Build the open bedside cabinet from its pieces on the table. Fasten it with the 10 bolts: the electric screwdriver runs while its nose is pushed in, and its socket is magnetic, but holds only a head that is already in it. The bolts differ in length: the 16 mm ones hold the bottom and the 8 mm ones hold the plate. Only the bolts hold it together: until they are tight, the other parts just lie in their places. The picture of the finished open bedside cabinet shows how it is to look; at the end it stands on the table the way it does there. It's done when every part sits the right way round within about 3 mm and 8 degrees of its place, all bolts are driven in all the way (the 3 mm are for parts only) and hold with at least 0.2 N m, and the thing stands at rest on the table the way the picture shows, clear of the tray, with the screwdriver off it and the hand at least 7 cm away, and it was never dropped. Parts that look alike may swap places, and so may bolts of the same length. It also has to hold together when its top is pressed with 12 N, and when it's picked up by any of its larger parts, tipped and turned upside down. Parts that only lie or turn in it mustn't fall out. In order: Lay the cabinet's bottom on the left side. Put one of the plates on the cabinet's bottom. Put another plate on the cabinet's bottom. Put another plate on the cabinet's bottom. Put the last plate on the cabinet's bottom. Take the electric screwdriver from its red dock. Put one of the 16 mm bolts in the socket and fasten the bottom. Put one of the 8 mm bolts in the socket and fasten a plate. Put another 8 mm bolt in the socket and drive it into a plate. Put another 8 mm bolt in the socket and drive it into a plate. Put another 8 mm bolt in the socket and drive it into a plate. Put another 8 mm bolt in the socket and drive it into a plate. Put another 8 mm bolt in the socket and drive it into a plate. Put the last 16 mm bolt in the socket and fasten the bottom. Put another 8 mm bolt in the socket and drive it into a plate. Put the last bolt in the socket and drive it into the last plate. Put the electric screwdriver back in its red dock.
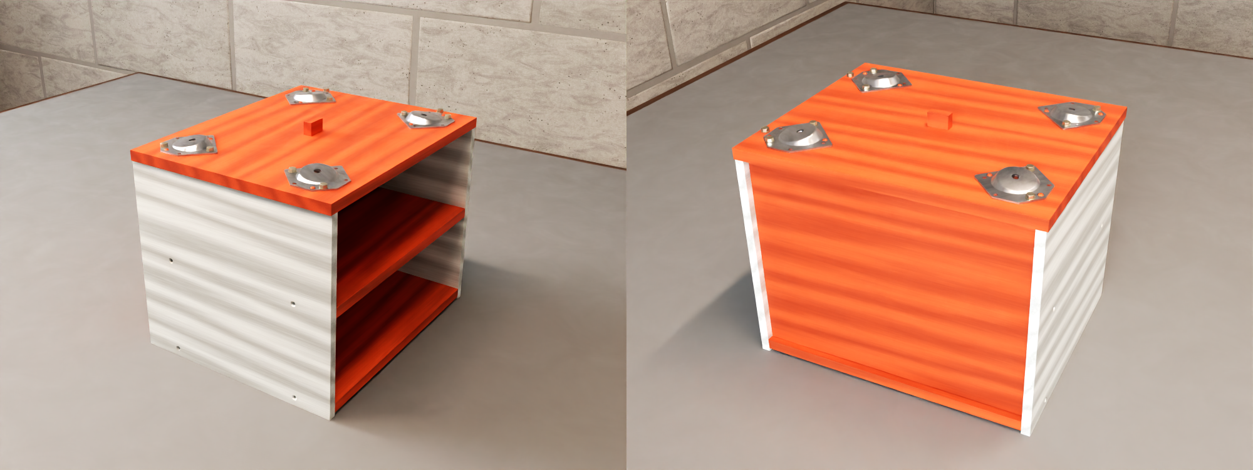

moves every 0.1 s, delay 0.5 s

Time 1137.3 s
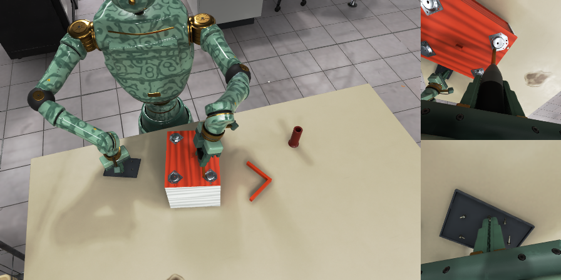C555 R398802423501600499420500440002e339718451 L490723389470595488534498406036e522699459

hold
hold
hold
hold
hold
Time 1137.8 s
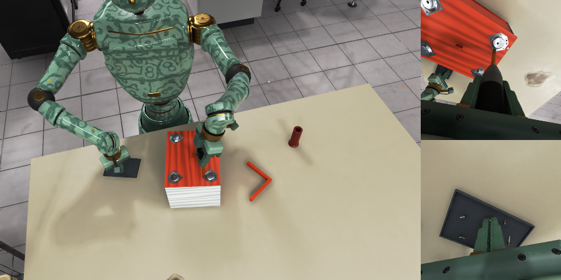C555 R398802423501600499420500440002e339718451 L490723389470595488534499406036e522699459

hold
hold
hold
hold
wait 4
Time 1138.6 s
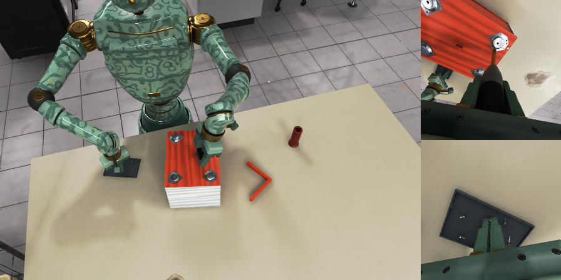C555 R398802423501600499420500440002e339718451 L490723389470595488534499406036e522699459

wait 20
R500499500500500500490 L500503501
R501492501e499492498 L500496501
R502482502 L499487502
R507471503500494497500 L497480508500500502500
R513464504500488493500 L493472517500501506500
R520462504500481489500 L487478529499500513500
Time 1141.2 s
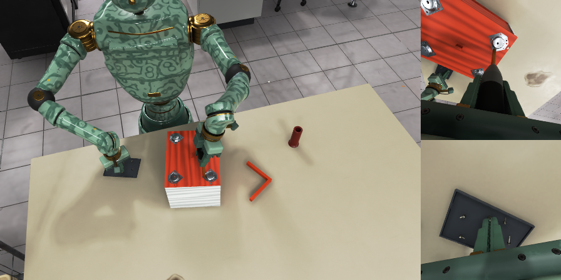C555 R398802423501600499420500440002e339718451 L490723389470595488534499406036e522699459

R526461504499474486500 L481487538499500520500
R530460505497471484500 L478494543499500525500
R531459507494471483500 L476496547499501527500
R530461507493472483500 L476495548499501528500
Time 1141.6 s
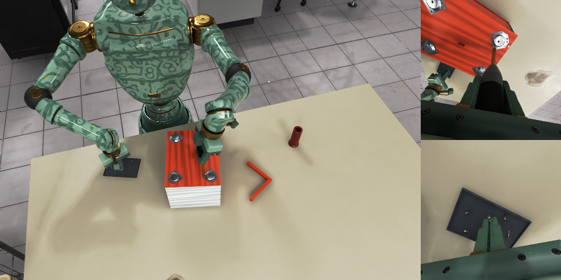C555 R400793423504600499424502436002e336711450 L489717391468594488534500406036e524695460

R529462506491472483500 L476494548499501528500
R530463506490473483500 L476497544500501525500
R530463507490477485500 L475501539500502521500
R526467506493484489500 L477506528500501513500
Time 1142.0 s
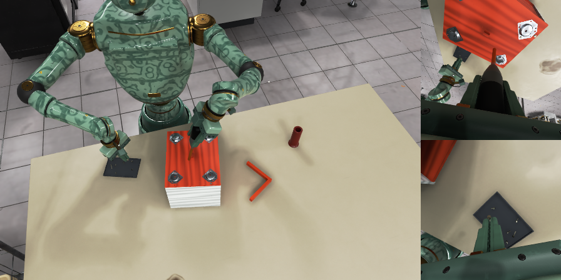C555 R411776425524597501454513412002e333706451 L481713407443581485534507406036e540708471

R522472506495491493500 L480510518
R517480504498496497500 L484511508500501502500
R513486501 L487511502
R507492499 L493507500
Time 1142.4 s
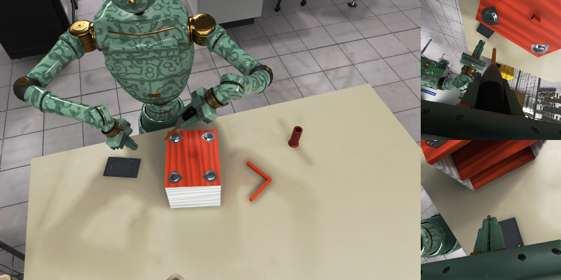C555 R424760428546589503496506400002e332704452 L471713426417554485528517406036e548724484

hold
R500499501
hold
R500500501
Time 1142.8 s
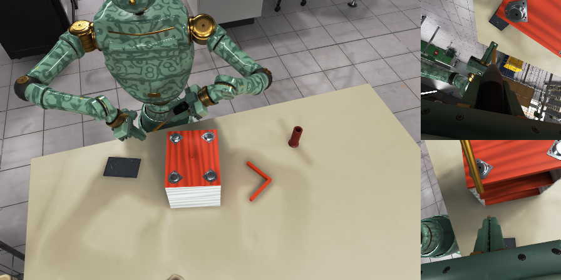C555 R433750430553584504509500400002e336701450 L462718432413547486526519405036e547729486

hold
hold
hold
hold
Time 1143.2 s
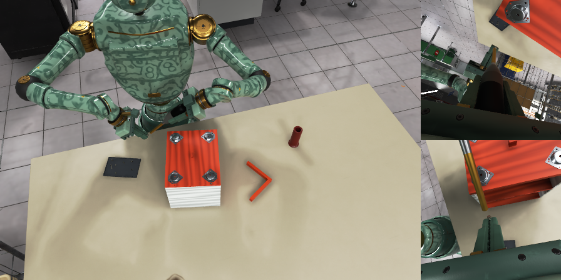C555 R434748430553584504508500400002e337701449 L461719432413547486526519405036e547730486

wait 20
R503496502
R508492504
R511490504
R511489502
R508491501
hold
hold
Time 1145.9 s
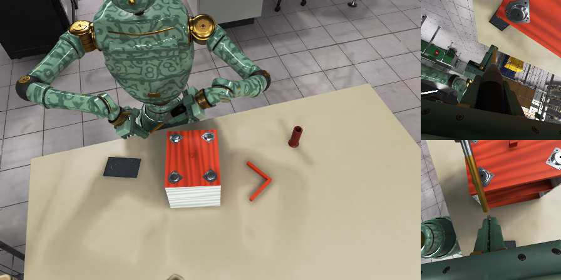C555 R435747431553584504508500400002e338700449 L461719432413547486526519405036e547730486

hold
R500499501
R498502500
R497502501
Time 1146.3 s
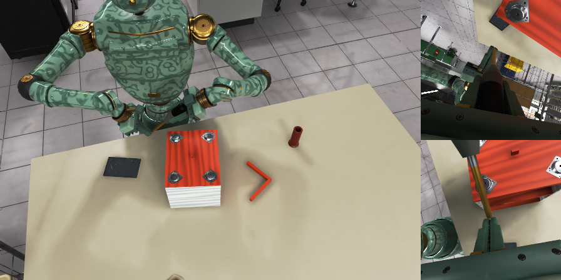C555 R438745431552585504508500400002e341699448 L462718432413546486526519405036e547729486

R498501503
hold
R500500502
hold
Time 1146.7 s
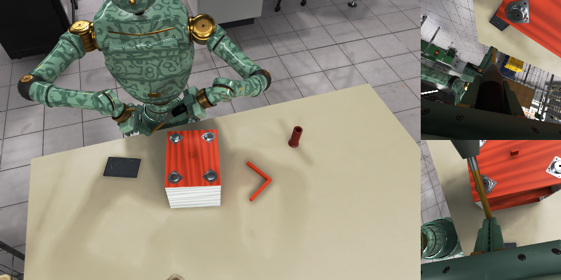C555 R438745431553585504508500400001e340699448 L462719432413547486526519405036e547729486

hold
hold
hold
hold
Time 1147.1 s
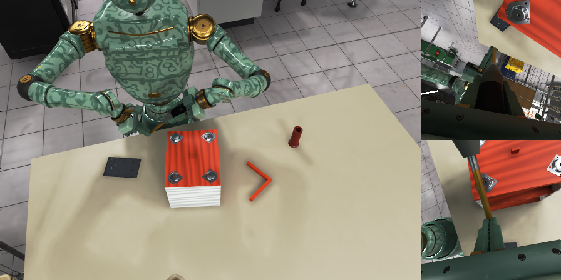C555 R437745431553585504508500400001e339700448 L461719432413547486525519405036e547730486

hold
hold
hold
hold
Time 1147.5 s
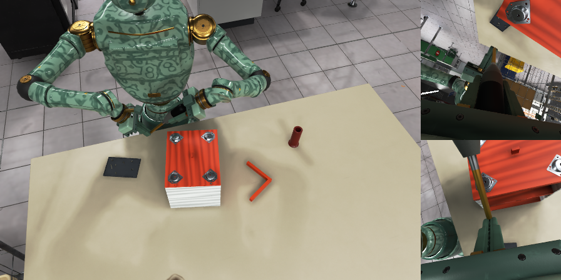C555 R437746431553584504508500400001e339700448 L461719432413547487525519405036e547729486

hold
hold
hold
hold
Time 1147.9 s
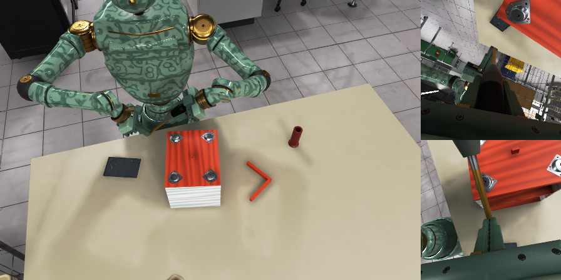C555 R437746431553584504508500400001e339700448 L461719432413547487525519405036e547730486

hold
R500499500
R499499499500500499514
R499500499500500499513
hold
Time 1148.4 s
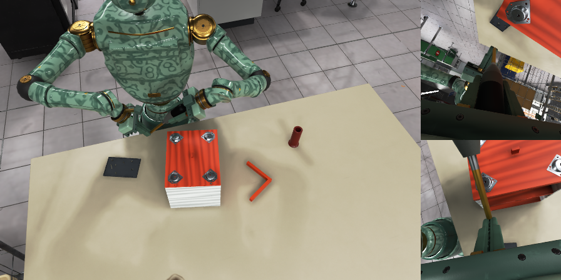C555 R437746431553584504508500400001e339700448 L461719432413547487525519405036e547730486

R500500500
hold
hold
hold
hold
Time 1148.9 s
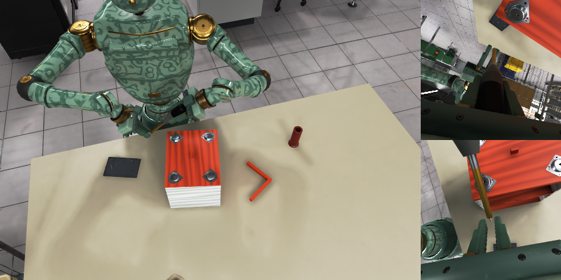C555 R437746431554584504508500400014e339700448 L461719432413547485526519405036e547730486

hold
hold
hold
hold
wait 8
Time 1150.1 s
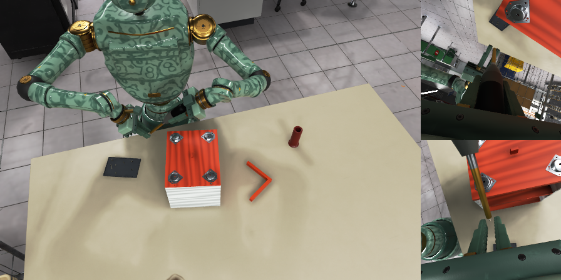C555 R437746431554584504508500400014e339700448 L461719432413547486526519405036e547730486

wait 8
R496498501499499501500
R487494501
R479498502496493502500 L503494500
R475510503489481505500 L509486498
R475521503484471507500 L517482491500500497500
R478525503482466508500 L525485480500499491500
R480526502483465509500 L528490468500499484500
R482525501484465509500 L530495459501499479500
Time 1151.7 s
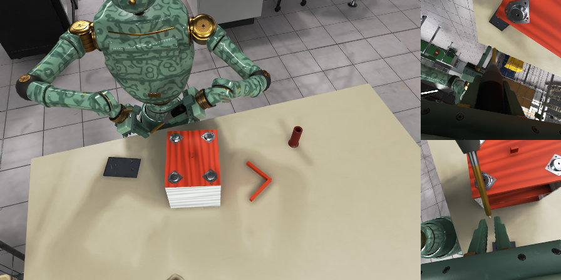C555 R433744430553585504510498401014e335699450 L461719432413546486526519405036e547729486

R484524500486465509500 L531499455501499476500
R485523501487464510500 L534500453500499474500
R485522501488464509500 L536500454500499474500
R483522501490463509500 L536499455501499474500
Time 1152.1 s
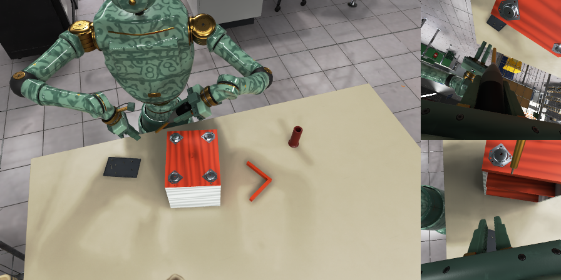C555 R423754431543590504552479417014e332698452 L470713425417554485528517405036e547719481

R482523501491463509500e508493497 L532500457500499477500
R482524501492463509500 L527503460499500482500
R482524502493462510500 L521507471500500488500
R481526502495461510500 L512512485500499493500
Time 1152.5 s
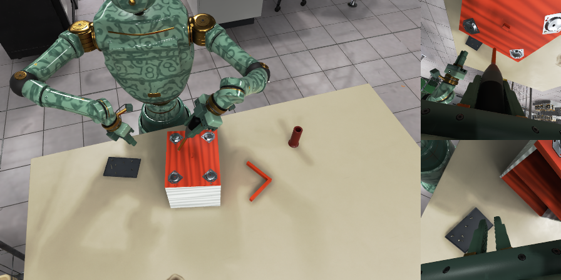C555 R416764431528596503589476460014e334697451 L484712406442580487532508406036e537702468

R482526501497465509500 L505512495
R483528502498470508500 L502508499
R487526502499480505500 L500500500
R492523501499490503500
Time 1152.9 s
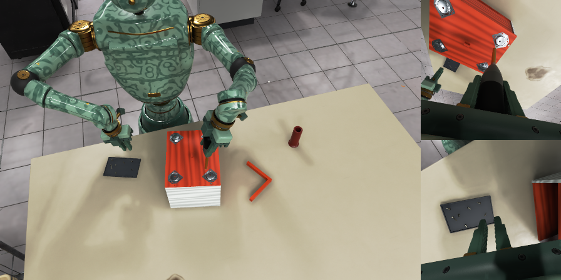C555 R409775430514599502598486517014e337695449 L497713388467594489533500406036e519690458

R497515500
hold
hold
hold
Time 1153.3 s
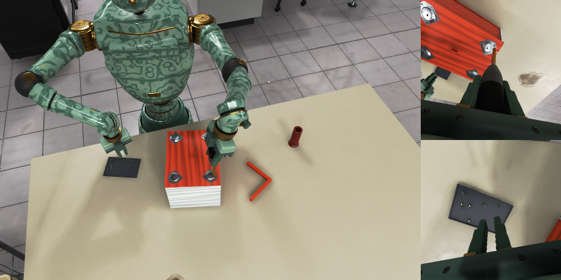C555 R402787430500600502579499561014e340697448 L499717386471595488534499406036e518691458

hold
hold
hold
hold
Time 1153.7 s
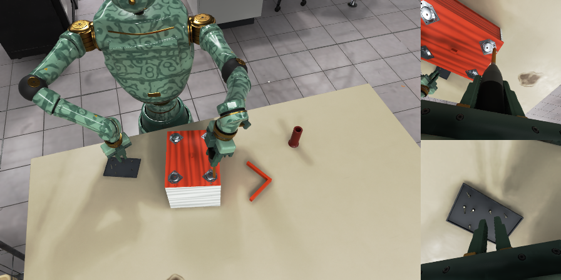C555 R400792430499600501576500565014e341699448 L499717386471595488534499406036e518691458

hold
hold
hold
hold
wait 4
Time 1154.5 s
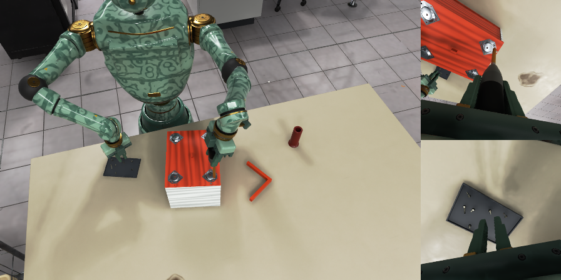C555 R400792430499600501576500565014e341699448 L499717386471595488534499406036e518691458

hold
hold
hold
hold
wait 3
